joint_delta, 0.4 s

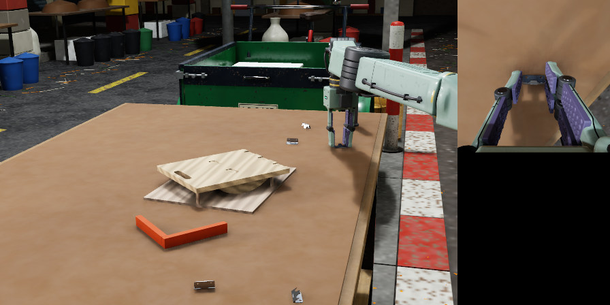R joints 41 94 97 41 82 89 -18, 556 -614 22, 0 1 -100, -90 -44 0, 32. Torso joints 590. Base. Camera 382 1092 483, 27 -92 -28, -96 -27 -2

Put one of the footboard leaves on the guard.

R465550481544480541455492
